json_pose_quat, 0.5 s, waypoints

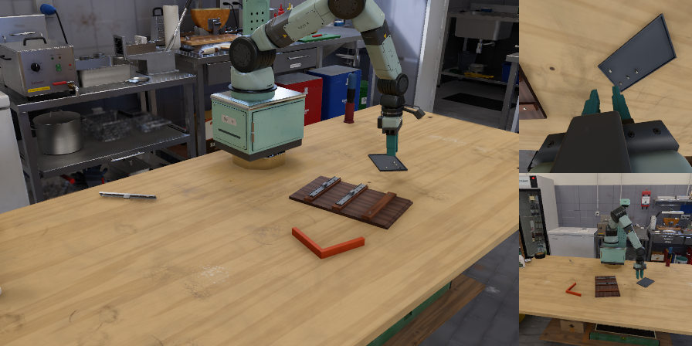R 374 258 80, 7 7 -100, -42 91 3, 26. Camera 1220 -1065 647, -69 60 -40, 66 75 0
{"arm": {"position": [0.374, 0.258, 0.080], "rotation": [0.043, -0.215, 0.975, 0.026], "gripper": 0.026}}

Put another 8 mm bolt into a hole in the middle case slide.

{"arm": {"position": [0.351, 0.334, 0.051], "rotation": [0.054, -0.412, 0.909, 0.028]}}
